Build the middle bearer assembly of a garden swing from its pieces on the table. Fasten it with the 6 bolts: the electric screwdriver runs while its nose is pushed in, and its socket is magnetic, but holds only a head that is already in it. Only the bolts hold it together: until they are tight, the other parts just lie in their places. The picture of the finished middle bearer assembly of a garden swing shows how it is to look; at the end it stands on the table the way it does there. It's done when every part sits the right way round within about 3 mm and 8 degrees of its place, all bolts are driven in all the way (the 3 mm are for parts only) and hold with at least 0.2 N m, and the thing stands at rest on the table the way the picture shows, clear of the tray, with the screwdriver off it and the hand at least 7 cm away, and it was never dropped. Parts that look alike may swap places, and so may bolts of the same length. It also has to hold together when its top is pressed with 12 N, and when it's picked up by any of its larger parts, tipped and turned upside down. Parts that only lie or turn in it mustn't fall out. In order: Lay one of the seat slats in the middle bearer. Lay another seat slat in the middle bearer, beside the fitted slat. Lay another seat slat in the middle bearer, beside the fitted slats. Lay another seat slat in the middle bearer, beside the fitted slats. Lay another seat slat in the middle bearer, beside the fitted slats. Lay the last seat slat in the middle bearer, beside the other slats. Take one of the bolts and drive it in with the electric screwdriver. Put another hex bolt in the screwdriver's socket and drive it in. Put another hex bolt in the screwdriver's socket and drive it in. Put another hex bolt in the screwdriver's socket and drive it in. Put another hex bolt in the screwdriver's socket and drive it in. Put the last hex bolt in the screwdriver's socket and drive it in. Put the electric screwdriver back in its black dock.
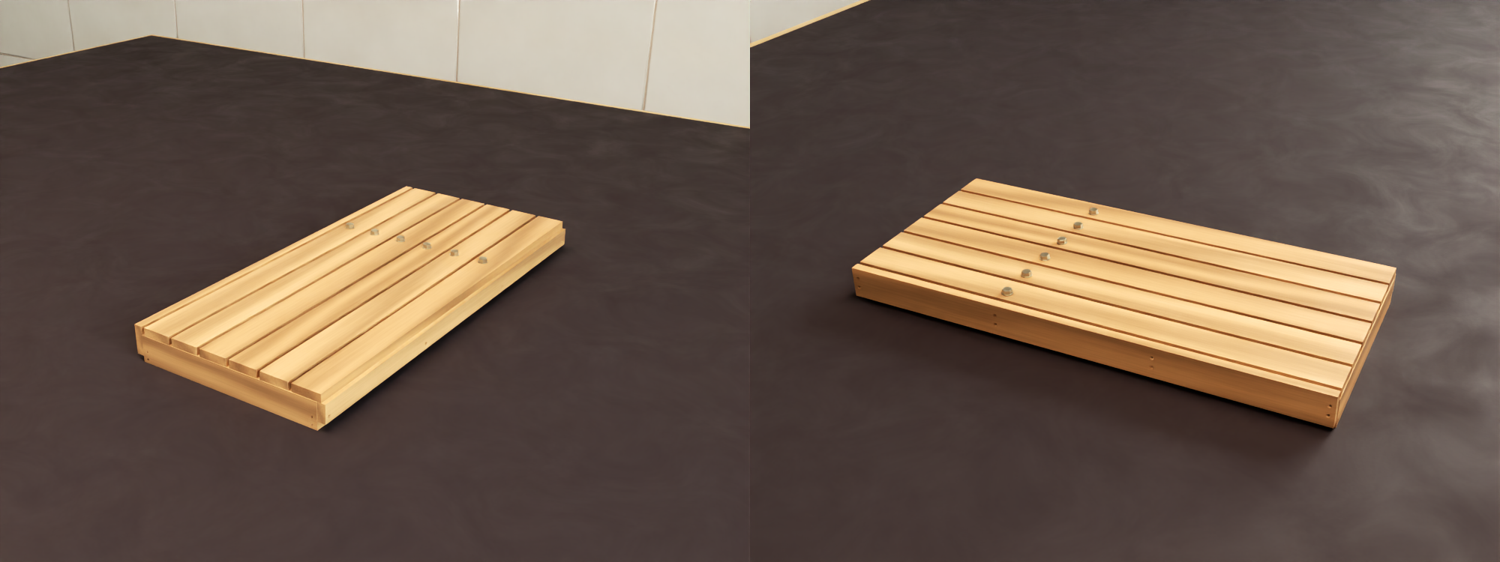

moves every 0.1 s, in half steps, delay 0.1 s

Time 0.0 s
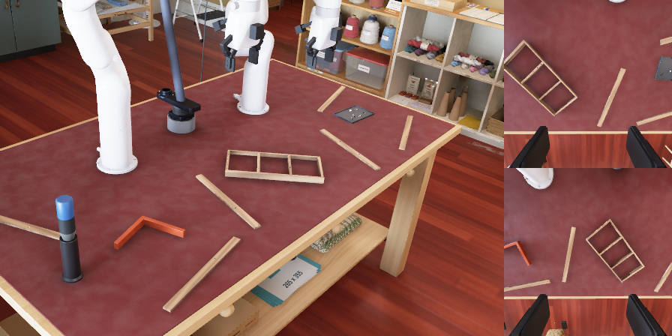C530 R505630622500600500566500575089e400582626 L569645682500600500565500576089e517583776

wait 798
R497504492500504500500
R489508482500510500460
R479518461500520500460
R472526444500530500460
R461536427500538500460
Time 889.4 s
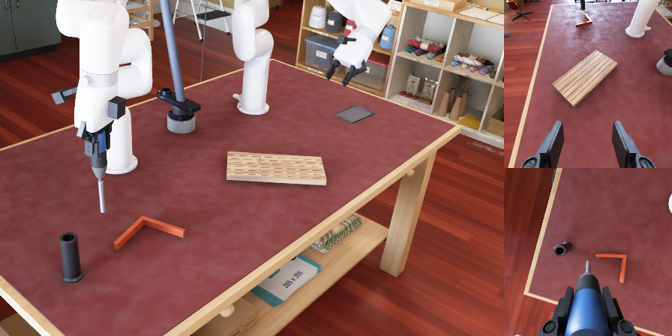C530 R427644519491600504540500592035e414582623 L584658685450571451430500572060e523581759

R437490425498542500500
R447502440498534500500
R465514459498522500500
R482522479500512500500
R496516490
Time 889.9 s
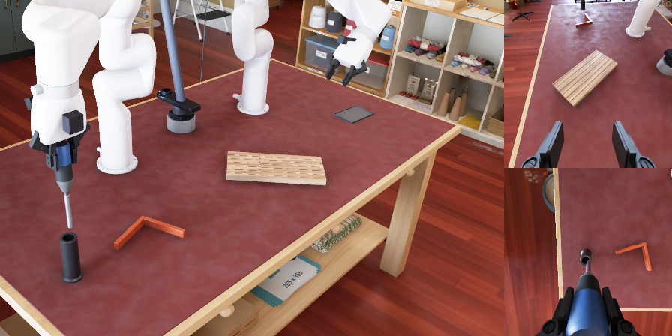C530 R414645504493600506565500576035e421587606 L584658686450571451430500572060e523581759

hold
hold
hold
hold
hold
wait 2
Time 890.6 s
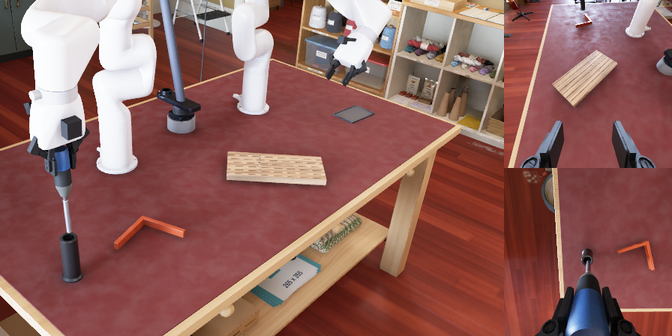C530 R414646503493600506566500575035e422587605 L584658685450571451430500572060e523581759

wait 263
R500500500
R498510500
R498522498498500500500
R498540500
R498554502
R501566504
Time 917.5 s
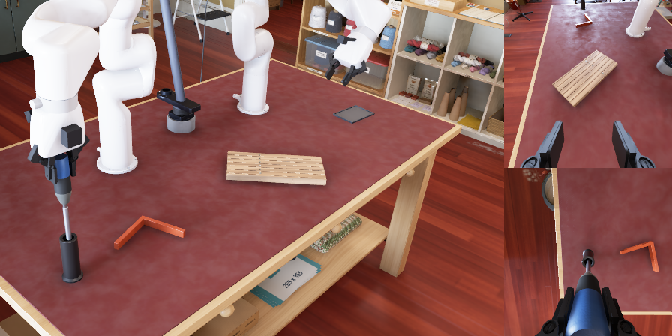C530 R414653503493600506566501575035e422587606 L584658686450571451430500572060e523581759

R504570501
R506572501
R502570502
R498560502
R498546502
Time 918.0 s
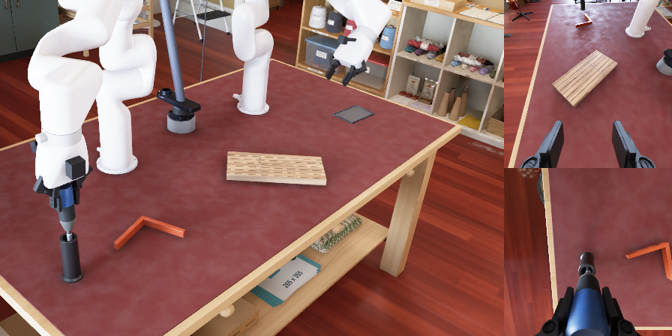C530 R414671503493600506566500575035e423588605 L584658685450571451430500572060e523581759

R498532502
R500522502
R502512502
hold
hold
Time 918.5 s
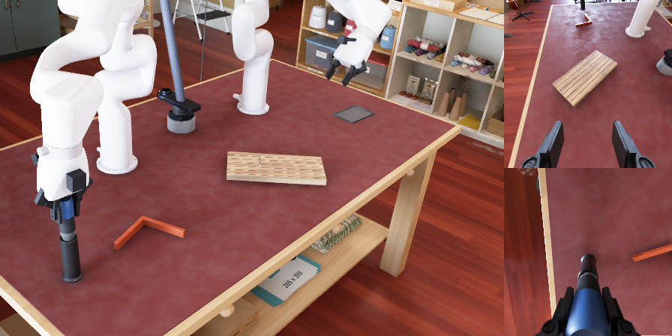C530 R414677503492600504566502575035e423588604 L584658686450571451430500572060e523581759

R501502506
hold
hold
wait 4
R503504506504500501525
hold
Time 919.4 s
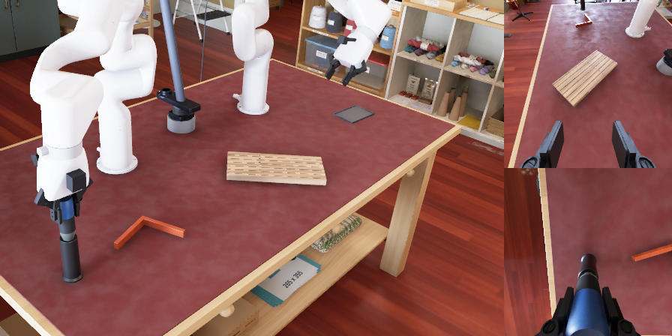C530 R414677503492600504566502575035e423588604 L584658686450571451430500572060e523581759

hold
R498500500
hold
hold
hold
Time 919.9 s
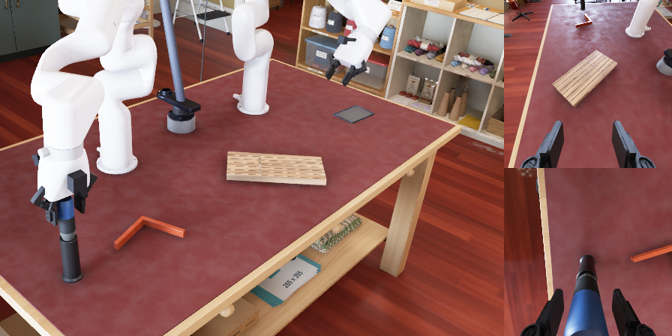C530 R414678504492600506566501575060e424588603 L584658686450571451430500572060e523581759

hold
R500496500
R500486500
R500472500
R498454500
R498438500500500500520
R496422499
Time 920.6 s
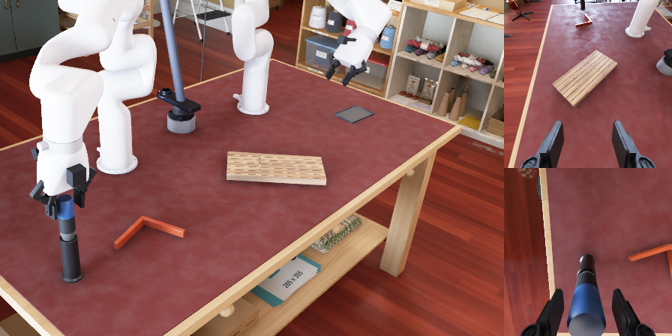C530 R414673504492600506566501575060e423588604 L584658685450571451430500572060e523581759

R498420498
R498424498
R500438498
R500458500
R500474500
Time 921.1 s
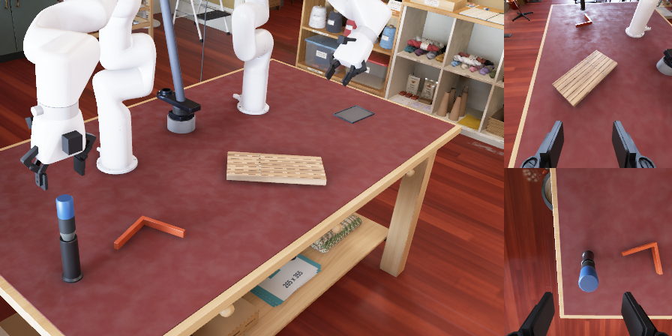C530 R413654504492600505566501575080e421587607 L584658686450571451430500572060e523581759

R500488500
hold
hold
hold
hold
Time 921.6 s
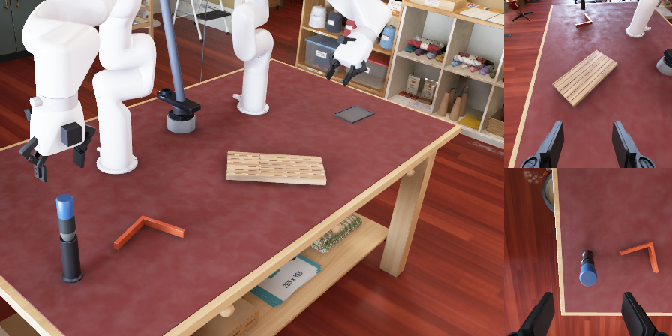C530 R413651504492600506566501575080e421587606 L584658686450571451430500572060e523581759

hold
hold
hold
hold
hold
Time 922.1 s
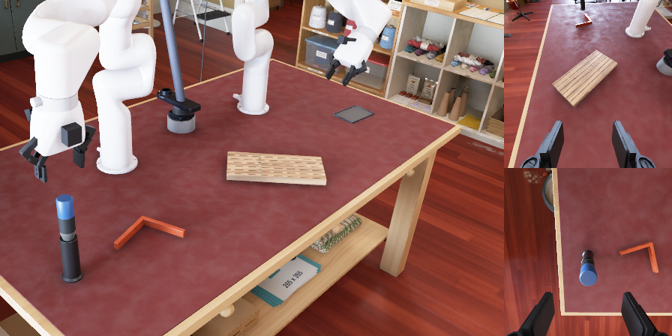C530 R413651504492600506566501575080e421587606 L584658686450571451430500572060e523581759

done
